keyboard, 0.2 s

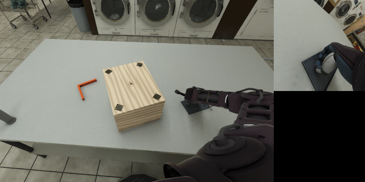R 325 676 447, 1 100 0, 70 0 71, 3, tips 14 28 91, 15 51 92, 5 36 62, -8 34 55, -18 33 50. Base. Head -26 51. Camera 683, 0 78 62, 100 0 0

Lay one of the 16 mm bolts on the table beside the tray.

> f2 x1
